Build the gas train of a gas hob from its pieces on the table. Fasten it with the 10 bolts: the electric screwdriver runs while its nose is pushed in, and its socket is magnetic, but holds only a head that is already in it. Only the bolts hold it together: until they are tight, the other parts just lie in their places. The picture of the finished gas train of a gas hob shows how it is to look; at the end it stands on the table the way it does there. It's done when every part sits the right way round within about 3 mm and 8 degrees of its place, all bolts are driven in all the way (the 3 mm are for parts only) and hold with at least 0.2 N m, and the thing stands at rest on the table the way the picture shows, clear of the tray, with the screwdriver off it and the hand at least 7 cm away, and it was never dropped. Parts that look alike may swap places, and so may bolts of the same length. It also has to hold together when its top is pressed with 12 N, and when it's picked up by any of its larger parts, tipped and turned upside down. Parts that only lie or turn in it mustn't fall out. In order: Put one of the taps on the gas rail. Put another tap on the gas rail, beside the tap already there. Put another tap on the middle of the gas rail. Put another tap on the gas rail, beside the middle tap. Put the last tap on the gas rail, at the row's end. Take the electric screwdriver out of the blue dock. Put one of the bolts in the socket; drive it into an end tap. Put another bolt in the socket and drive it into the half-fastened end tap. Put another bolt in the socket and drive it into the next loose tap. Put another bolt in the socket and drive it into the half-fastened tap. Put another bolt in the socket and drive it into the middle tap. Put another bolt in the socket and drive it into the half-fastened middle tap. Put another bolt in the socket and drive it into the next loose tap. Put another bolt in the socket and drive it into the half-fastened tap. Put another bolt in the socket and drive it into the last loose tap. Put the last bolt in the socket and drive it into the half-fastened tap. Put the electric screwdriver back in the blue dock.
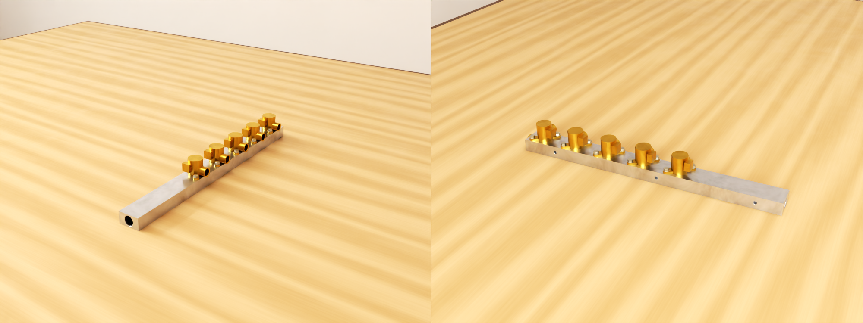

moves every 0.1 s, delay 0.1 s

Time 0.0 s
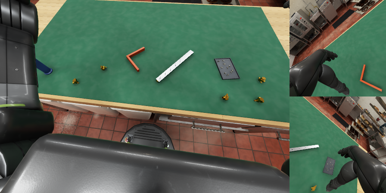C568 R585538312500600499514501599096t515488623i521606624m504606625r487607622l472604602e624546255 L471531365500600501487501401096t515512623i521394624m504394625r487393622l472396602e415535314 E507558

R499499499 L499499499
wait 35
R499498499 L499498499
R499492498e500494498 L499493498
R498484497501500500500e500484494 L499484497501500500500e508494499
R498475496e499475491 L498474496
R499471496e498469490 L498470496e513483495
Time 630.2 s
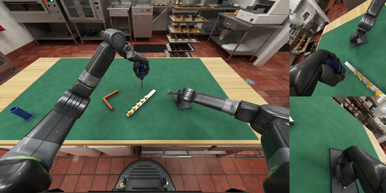C550 R562644361501600503530497595000t518540604i520554605m507543571r491540563l479539557e609573283 L493580359501600502414502450025t519474624i523433625m506436625r490457556l478458550e427575302 E500546

Rt500502500m500500497r500500497l500500498 Li498517494
R500501499t500503499i500497499m500500497r500500497l500500498
Rm500500497l500500498
Ri500497499m500500497r500501498l500501498
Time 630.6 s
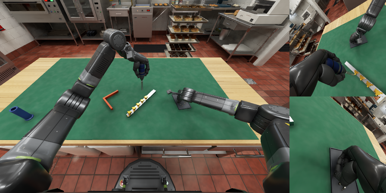C550 R562644362501600503530497595000t518540604i519554606m507543567r491540559l479540555e609573283 L493580359501600502414502450025t519474624i524433625m506436625r490457556l478458550e427575302 E500546

Rm500500497r500501498l500501498
Rm500501498l500501498
Rm500501498r499501499
Rt500504499m500501499r499501499l500501499
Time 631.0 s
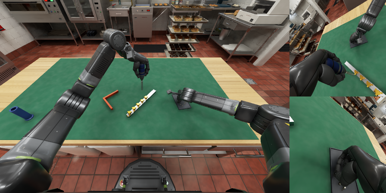C550 R562644362501600503530497595000t518540604i519554606m507544563r490541557l478541552e609573283 L493580359501600502414502450025t519474624i524433625m506436625r490457556l478458550e427575302 E500546

Rm500501499l500501499
R500501498r500501499
Rr500502499
hold
Re492554477
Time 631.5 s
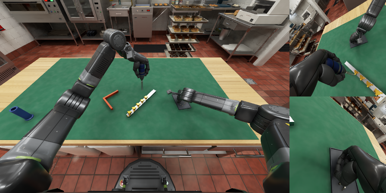C550 R562644362501600503530497595000t518541605i519554606m507545563r490543556l478542551e609573283 L493580359501600502414502450025t519474624i524433625m506436625r490457556l478458550e427575302 E500546

Rt500503499
R503500498t500499500i500499500
R505498498m500500501r500500501l500499501
R501492499m500499502r500499502
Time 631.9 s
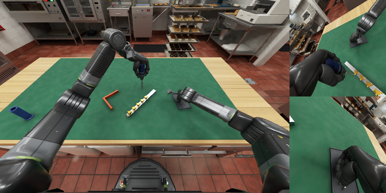C550 R562644361501600503530497595000t518540605i519554606m507545563r490543556l478542551e607586277 L493580359501600502414502450025t519474624i524433625m506436625r490457556l478458550e427575302 E500546

R500485500t500501500i500499500l501499502
R499479500m500500502r500499502
R500477499
R500479499m500500501
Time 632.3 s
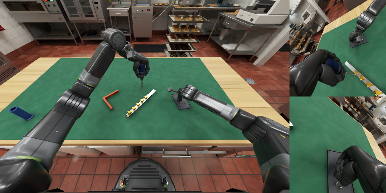C550 R562639361501600503530497595000t518540605i519554607m507544565r490542558l479541553e608584277 L493580359501600502414502450025t519474624i524433625m506436625r490457556l478458550e427575302 E500546

R499483500t500502500
R498490499
Ri500498500
Ri500498499
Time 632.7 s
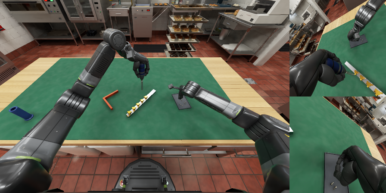C550 R562633361501600503530497595000t518541606i519554607m507544566r490542559l479541553e609582277 L493580359501600502414502450025t519474624i524433625m506436625r490457556l478458550e427575302 E500546

Ri500497499
Rt500502499 Lt502466487
hold
hold
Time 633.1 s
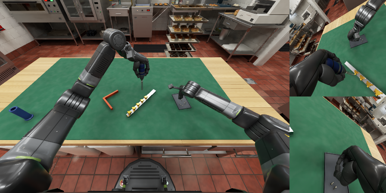C550 R562633361501600503530497595000t518541606i519554608m507544566r490542559l479541553e609582277 L493580359501600502414502450025t519474624i524433625m506436625r490457556l478458550e427575302 E500546

hold
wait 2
Lt503466486
R498498499500499499500
R496497500501499498500
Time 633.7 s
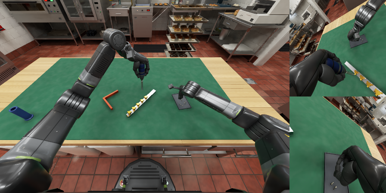C550 R562633361501600503530497595000t518541606i519553608m507544566r490542559l479541553e609582277 L493580359501600502414502450025t520474624i524433625m506436625r490457556l478458550e427575302 E500546

R492495500502497495500
R488494500502496493500
R484492500503494490500 Lt501466486
R481490501503493487500
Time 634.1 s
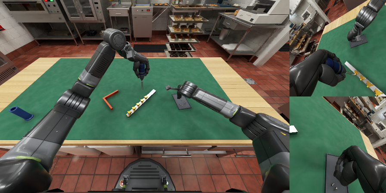C550 R558631362510599506524492597000t518541606i519553608m507544566r490542559l479541553e606582280 L493580359501600502414502450025t520474624i524433625m506436625r490457556l478458550e427575302 E500546

R477488500504492485500
R474487500505490483500
R472487500505489481500e479495519
R471486500505488479500
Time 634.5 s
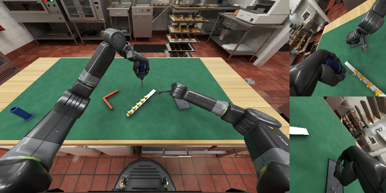C550 R551627362528595513510483598000t518541606i519553608m507544566r490542559l479541553e601582284 L493580359501600502414502450025t520474624i524433625m506436625r490457556l478458550e427575302 E500546

R470485501506488478500 L500496500
R470487500506488479500 L502494502500499500500
R469487500506488479500 L505490505500497500500
R470487500506488479500 L507486509500495500500
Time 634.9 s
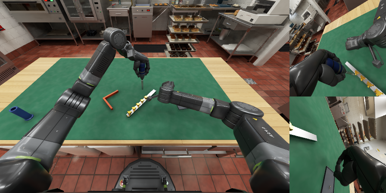C550 R539621364553579529485475596000t518541606i519553608m507544566r490542559l479541553e589580293 L494578360501600501414502448025t520474624i524433625m506436625r490457556l478458550e428573303 E500546

R470487500506488479500 L510481514501494500500
R471487500505488479500e475491514 L513476518501492500500
R470487499506488479500 L516473519501491500500
R470486498506488479500 L516471520501491500500
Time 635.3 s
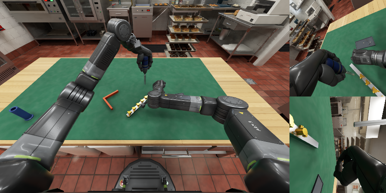C550 R529616365566561543464475590000t518541606i519553608m507544566r490542559l479541553e582578298 L498572367501600502419502441025t520474624i524433625m506436625r490457556l478458550e433568305 E500546

R470487497506488479500 L516474518501491500500
R469487497506488479500e475489511 L516476515501492500500t500466487
R469488497506488480500 L517480509500493500500
R472489498505489480500 L516484501500495500500
